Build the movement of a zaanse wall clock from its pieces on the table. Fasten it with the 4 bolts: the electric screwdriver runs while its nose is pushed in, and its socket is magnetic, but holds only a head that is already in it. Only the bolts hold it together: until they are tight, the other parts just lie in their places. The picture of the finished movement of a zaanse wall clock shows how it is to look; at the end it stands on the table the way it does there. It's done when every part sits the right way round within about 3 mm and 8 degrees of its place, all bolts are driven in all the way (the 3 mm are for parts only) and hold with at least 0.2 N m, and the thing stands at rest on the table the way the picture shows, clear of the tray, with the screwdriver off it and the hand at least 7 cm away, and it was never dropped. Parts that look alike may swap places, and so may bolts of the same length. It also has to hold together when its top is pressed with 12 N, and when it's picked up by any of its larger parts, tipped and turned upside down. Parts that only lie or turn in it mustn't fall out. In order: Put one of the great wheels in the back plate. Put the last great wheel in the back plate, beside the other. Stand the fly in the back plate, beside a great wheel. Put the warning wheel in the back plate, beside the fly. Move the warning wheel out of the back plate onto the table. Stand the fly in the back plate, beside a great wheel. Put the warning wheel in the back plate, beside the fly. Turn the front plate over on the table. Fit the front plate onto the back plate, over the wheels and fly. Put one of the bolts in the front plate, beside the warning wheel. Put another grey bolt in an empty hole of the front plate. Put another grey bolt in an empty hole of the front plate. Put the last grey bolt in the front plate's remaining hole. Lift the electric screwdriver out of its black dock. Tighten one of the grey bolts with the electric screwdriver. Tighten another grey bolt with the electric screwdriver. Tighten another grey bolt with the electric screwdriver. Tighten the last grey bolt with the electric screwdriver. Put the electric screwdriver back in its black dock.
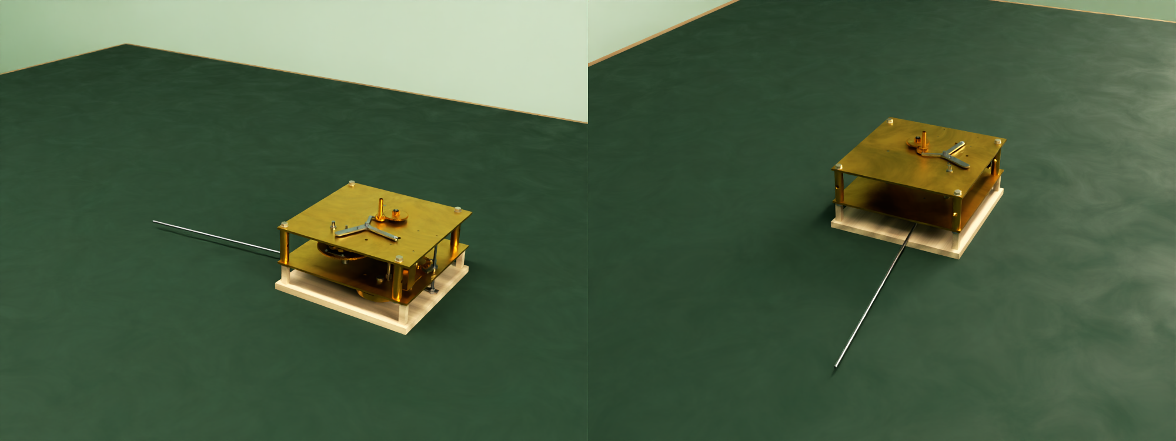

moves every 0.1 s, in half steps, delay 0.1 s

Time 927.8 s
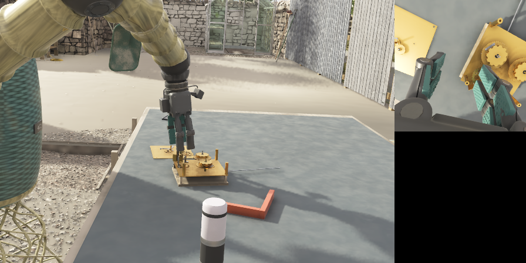C515 R492585548512599504533500406060e457487437

hold
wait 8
R498500500
hold
R498500498
hold
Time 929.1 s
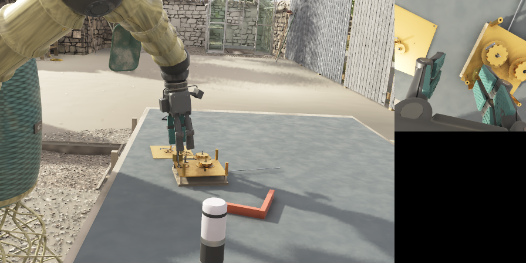C515 R492585548512599504533499406060e457487437

R498500498
hold
hold
hold
hold
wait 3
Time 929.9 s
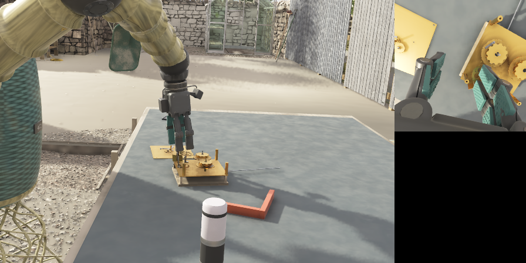C515 R492585548512599504533499406060e457486436

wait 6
R500502500
R500502500498500500500
R498502500
R498502500498500500500
R500502500
hold
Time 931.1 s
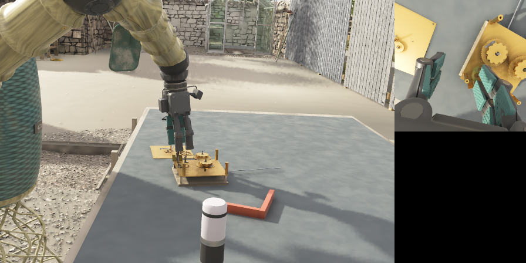C515 R491586547512599502533498406060e457486437

hold
hold
hold
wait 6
R500498500
R500494500
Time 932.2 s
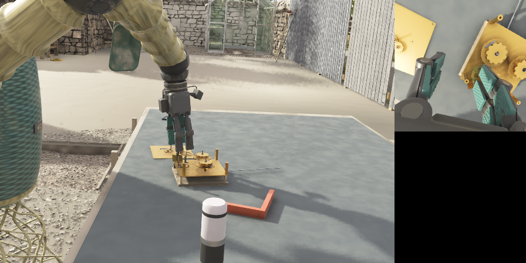C515 R492586547512599502533498406060e457486438

hold
hold
hold
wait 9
R498498498
R495496492500500500505
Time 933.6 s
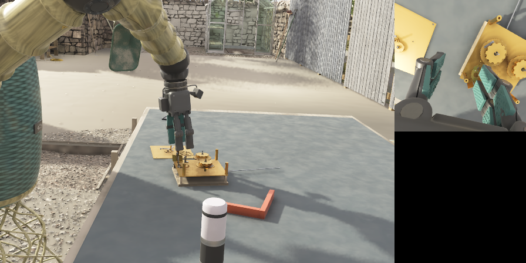C515 R492585547512599502533498406060e457486437

R491494481502500498500
R486494471502500498508e481506461
R481496459504500498500
R479500453504500496504
R479500453502500496500
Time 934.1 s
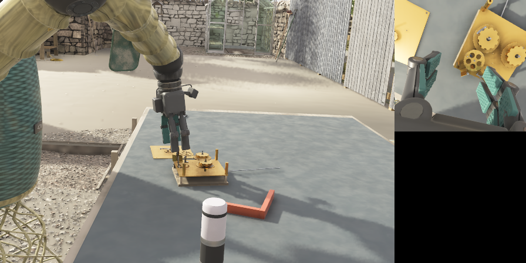C515 R488584539514599504533500406077e452486429

R481500461502500498500
R486500473502500498500
R491500483
hold
R500500500498500500505
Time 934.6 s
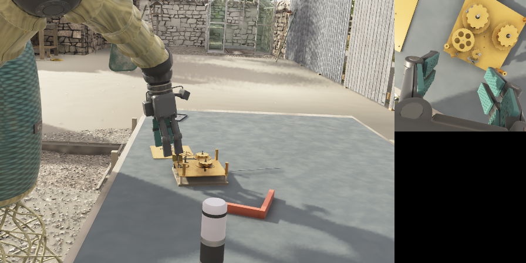C515 R484584531516598506534500406078e445487419

R500500500
R500500500500500500500
R500500500500500500497
hold
hold
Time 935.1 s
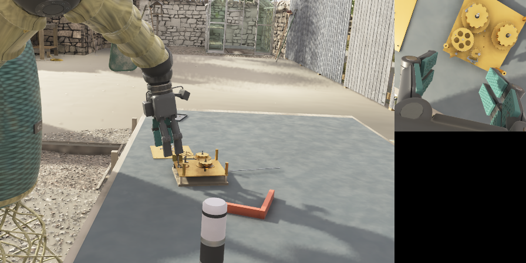C515 R484584531516599506534500406079e445487419

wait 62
R500500500500500500503
R504498504500500500503e504508498
R513498507502500500490
R523498512502498500500
R531496518502498500481
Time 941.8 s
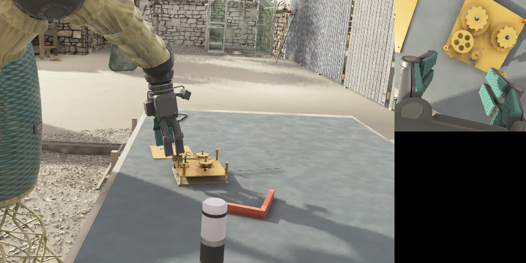C515 R485584532516598506534500406078e445488419

R540496525
R546498527502498498493
R544500523e524508520
R537502519502498498500
R527508514502498498496
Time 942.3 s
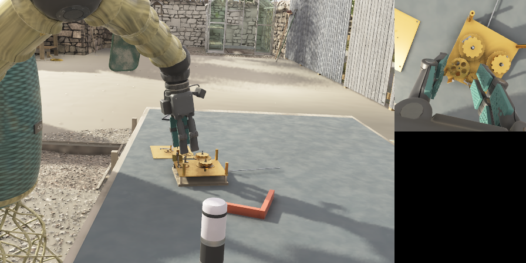C515 R496583538516598508535501406051e451489425

R515512509
R506512504
R502510502
R500508500
R498504500
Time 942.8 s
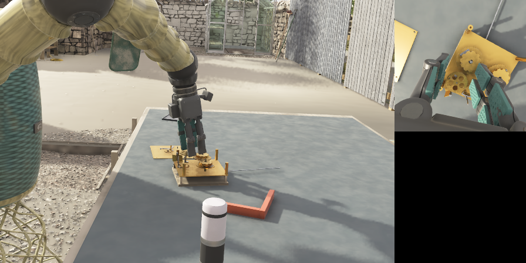C515 R500586540517598509536502407047e454491427

hold
hold
hold
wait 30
R500500500500500500495
hold
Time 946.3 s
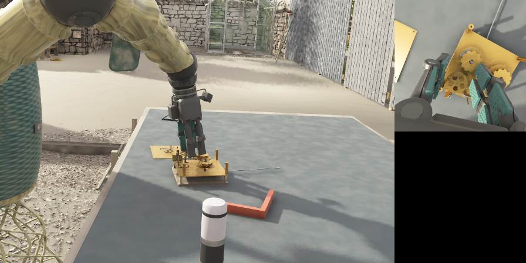C515 R500587540517598509536502407046e454491427

hold
R500500502500500500497
R500500502500500500495
hold
R500500500500500500496
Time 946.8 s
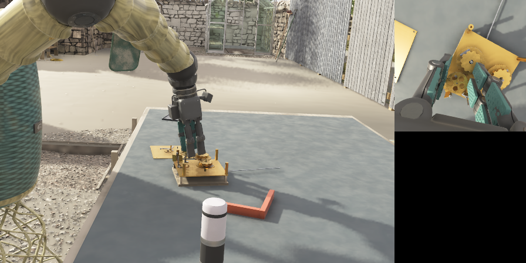C515 R500587540517598509536502407039e454491427

hold
hold
hold
hold
hold
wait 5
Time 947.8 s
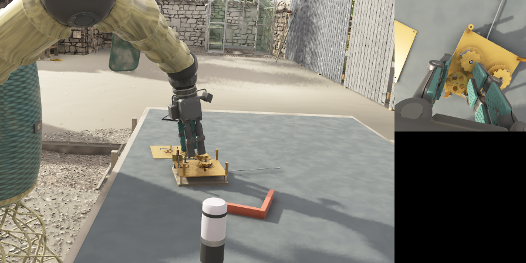C515 R500587540517598509536502407038e454491427

hold
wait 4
R498500500498502500500
R498500500496504500500
R498500502496504498500
hold
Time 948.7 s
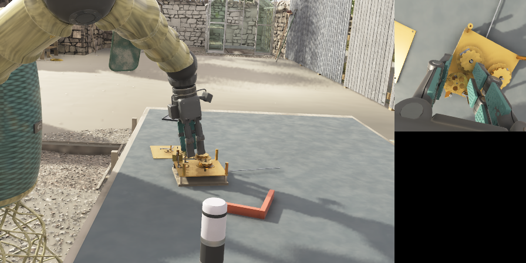C515 R500587540517598507534500406038e454490428

hold
hold
hold
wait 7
R498500500500500500490
hold
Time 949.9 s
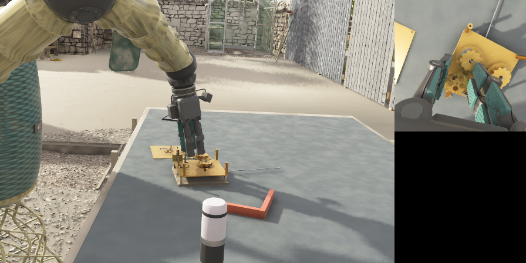C515 R500587540518598506534500406038e454489429

hold
hold
hold
hold
hold
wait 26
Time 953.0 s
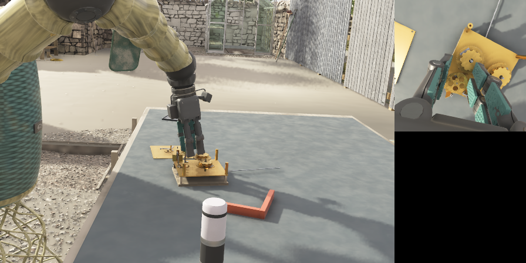C515 R500587540518598506534500406038e454489429

hold
hold
hold
hold
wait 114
R502500502500496502500
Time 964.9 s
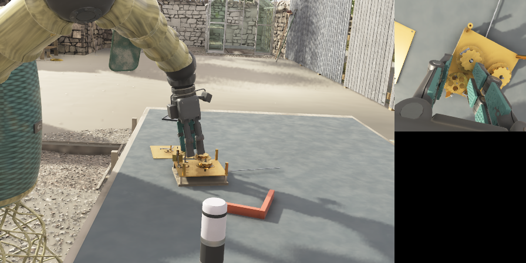C515 R500587540518598506534500406038e454489429

R502502502500494502500
hold
hold
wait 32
R500502500502498498500
R500504500502506498500
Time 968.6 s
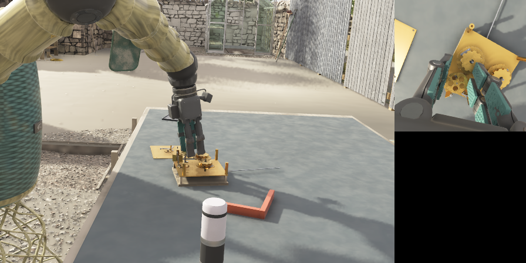C515 R500587540517598507537500407038e454490429

R500504498500522498500e500494506
R500504496498532498500
R500504496498536496500
R500504496500538496500e499484518
R500506496502538498500
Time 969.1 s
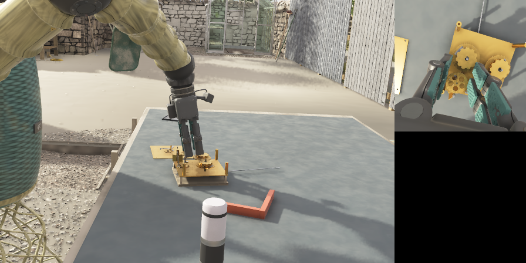C515 R500587539521598502513499401038e454487431

R500506496504522498500
R500506502504494498500
R500506504504472498500
R500504506504464498500
R498504506504464496500e500524474
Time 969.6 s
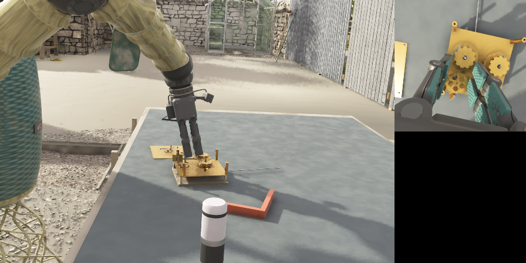C515 R500587539522597506517502401038e452487429

R498504506500464496500
R500504506498478498500
R500504502498506498500
R502504498498528496500
R500504496500536496500e501484520
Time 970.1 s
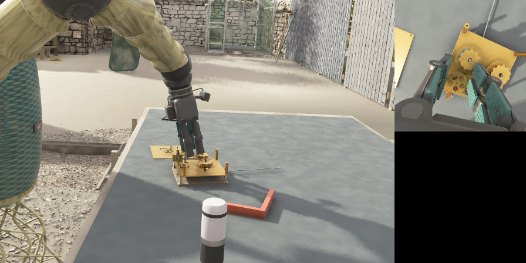C515 R500587539524597506523500403038e453487429

R500504496500536496500
R500504496502536498500
R500504498504522498500
R500504502504494498500e497512486
R500504504502472498500
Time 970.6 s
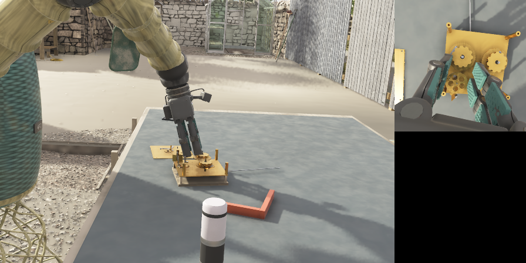C515 R500586538527596501501501400038e452483432

R500504506500466498500
R500504506500464496500
R498504506500464496500e500522478
R498504504502470498500
hold
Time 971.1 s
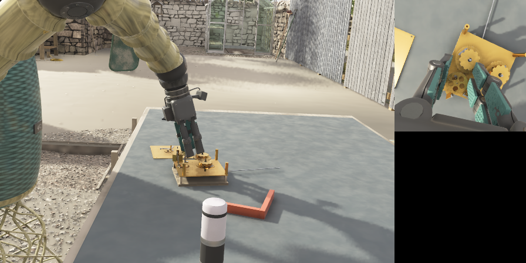C515 R499586540527596510533500406038e451488427

R500504502
hold
hold
hold
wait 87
R500504500502498498500
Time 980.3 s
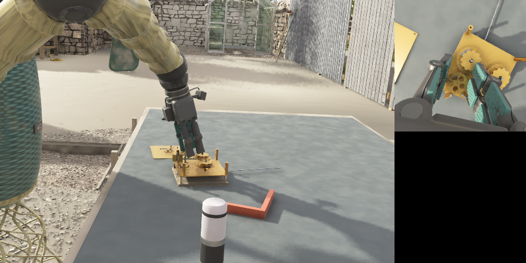C515 R499586540527596511536501407038e451489426

R498504498
R498504498502500498500
hold
hold
hold
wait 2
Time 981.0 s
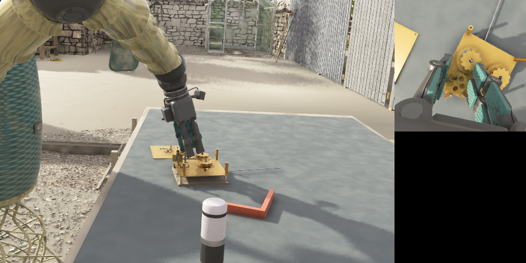C515 R499586539528595513537502407038e451489424

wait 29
R500506498502502500500
hold
hold
hold
hold
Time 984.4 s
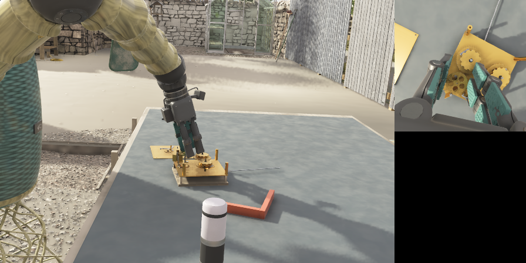C515 R499586539529595514536503407038e450490423

hold
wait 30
R500506500500500500514
R500506500500500500507
hold
hold
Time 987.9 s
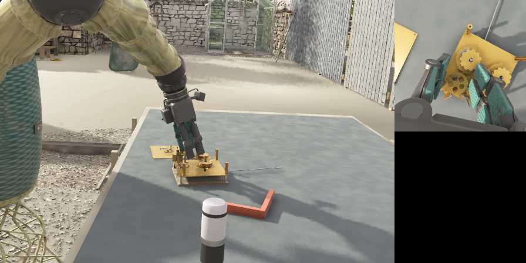C515 R499587539528595514536503407045e450490423

hold
hold
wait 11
R500496500
R500494500
R498490500
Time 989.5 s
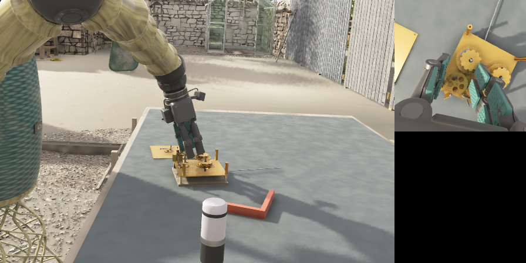C515 R499586539529595514536503407045e450490423

R498486500500500500505
R498480500498500502500
R494478498498500502508
R483484493498500504500
R473492486496500506509
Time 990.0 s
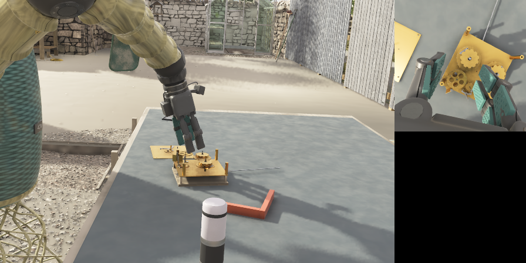C515 R498582539527595513536502407058e448488423

R465502481495502508500e491500487
R456510477493502511506
R454512477493500511500
R461510481495500510500
R473508486495500508503
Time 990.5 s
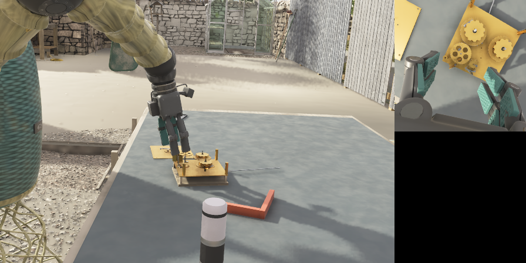C515 R487583533520598508536501407077e445487420

R483504489
R492502497498500502500e500506494
hold
hold
hold
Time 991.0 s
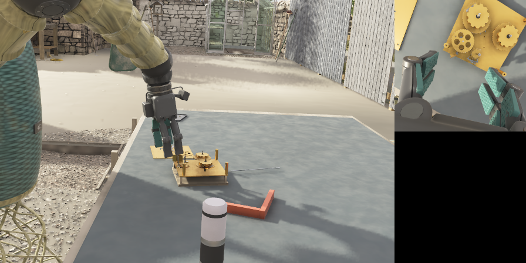C515 R484585531516598506535500406080e444487418

R500498500
hold
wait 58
R500500502500500500497
R506500504
R513498507502500500494
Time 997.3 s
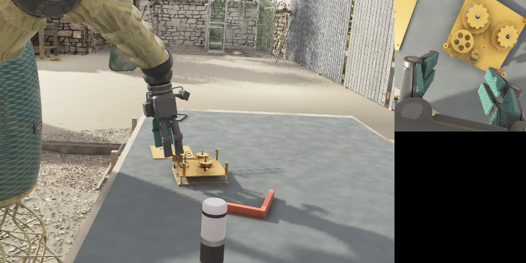C515 R484584531516598506535500406076e445487419

R523498514
R533498520502498500490
R542496523502496500500
R544496523504498500494e521510519
R540498521
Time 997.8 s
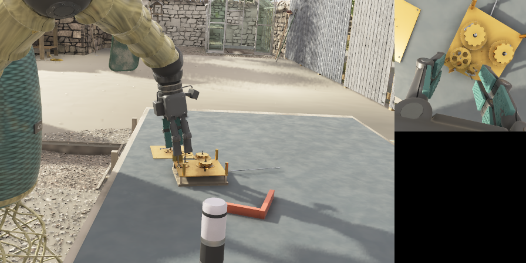C515 R492584535516598508537501407059e448488422

R533504520502498498497
R521508515502498498500
R513510507
R506510504
R500510502
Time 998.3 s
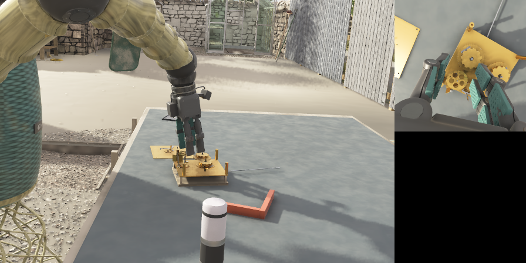C515 R500585539516598510538503407047e452490426

R498506502
R500504500500500500503
R500502500500500500503
hold
R498498500500500500496
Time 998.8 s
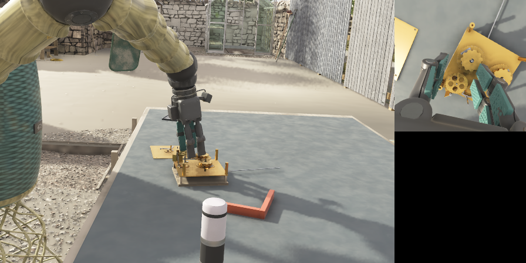C515 R500587540516598510538503407050e453490427

hold
hold
hold
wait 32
R500500502500500500496
hold
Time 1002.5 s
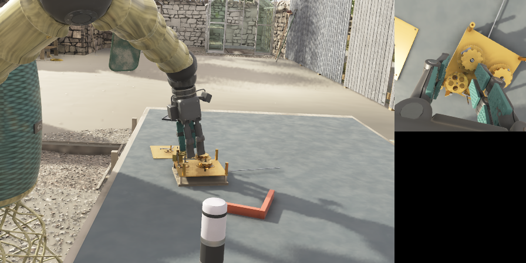C515 R500587540516598510538503407045e453490427

R500500500
hold
R500500500500500500495
hold
R500500502500500500496
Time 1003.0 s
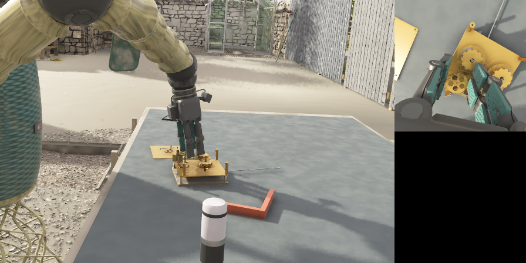C515 R500587540516598510538503407038e453490427

Re502508496
hold
hold
hold
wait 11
R500500502498502500500
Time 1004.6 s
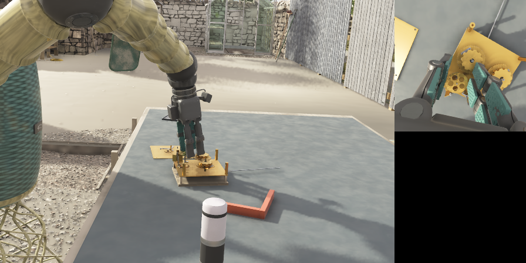C515 R500587540516598510538503407038e453491427

R500500502498504498500
R500500502498506498500
R500500502498504498500
R500500502498502500500
hold
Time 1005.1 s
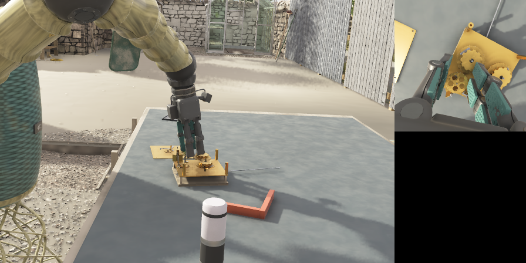C515 R500587540518598507535500406038e454489429

hold
hold
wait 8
R500500502500500500490
hold
hold
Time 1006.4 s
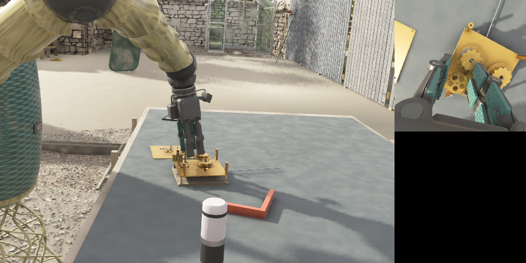C515 R500587540517598506535500406038e454489429

hold
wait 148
R500500500500500498500
R500500500500500496500
hold
hold
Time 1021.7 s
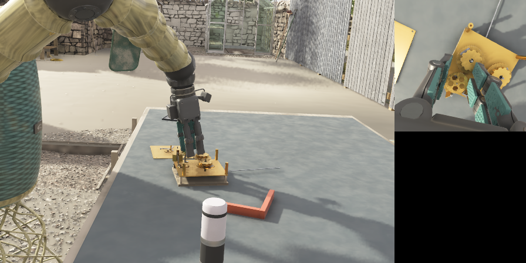C515 R500587540519598506535499406038e453488429

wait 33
R500502502
hold
hold
hold
hold
hold
hold
hold
hold
hold
hold
hold
hold
hold
hold
hold
hold
hold
hold
hold
hold
hold
R500504500
hold
hold
R500504500498500500500
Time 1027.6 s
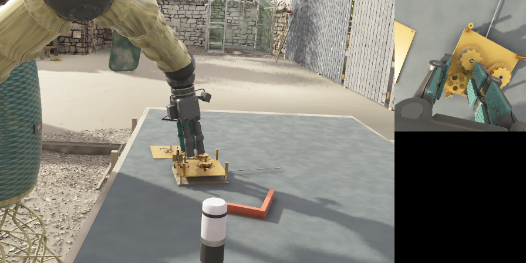C515 R500587540519598506535499406038e453488429

hold
hold
hold
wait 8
R500504500500498498500
R500504500500500498500
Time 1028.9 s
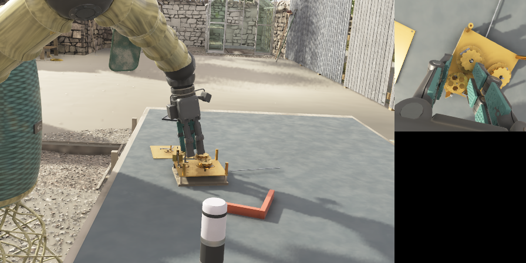C515 R500587540519598506535499406038e454488430

R500506498500512498500
R502506496500528498500
R502506496498534498500e501486518
R502506496498536496500
R502506494500538496500
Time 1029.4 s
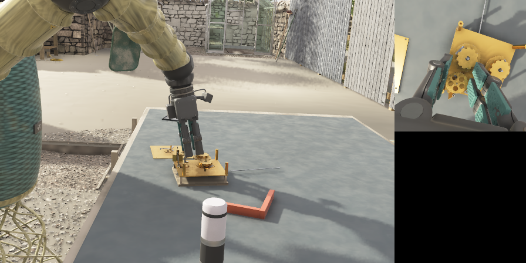C515 R500587539521598501516498401038e453486432

R502506494502536496500
R502506498502512498500e502502498
R500506502504482498500
R500506504504466496500
R500506504504462496500
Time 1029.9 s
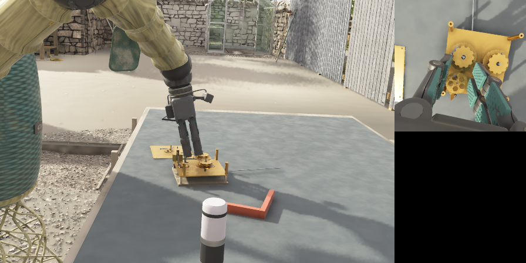C515 R500587539524597502507500400038e453484433

R500506506500464498500
R500506506498466498500e505518486
R500506504498488496500
R500506498498516496500
R500506496498532498500
